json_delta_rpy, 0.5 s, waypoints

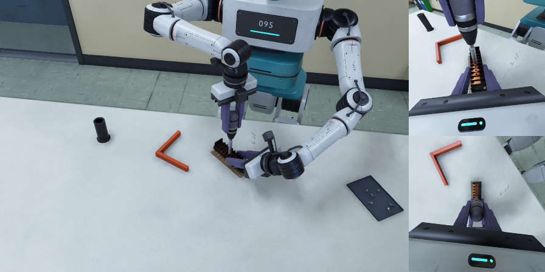R 465 -20 158, 1 0 -100, -75 66 -1, 35. L 479 3 30, -43 -69 -58, -85 53 0, 38. Base. Camera 1307 172 961, -67 -23 -70, -32 95 0

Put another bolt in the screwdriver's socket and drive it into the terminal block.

{"right": {"position": {"x": -0.4, "y": 1.0, "z": 14.5}, "rotation": {"roll": -0.1, "pitch": 0.3, "yaw": 0.0}, "grip": 0.20}, "left": {"position": {"x": 0.8, "y": 0.4, "z": -1.9}, "rotation": {"roll": 0.6, "pitch": -0.3, "yaw": 0.0}, "grip": 0.50}}
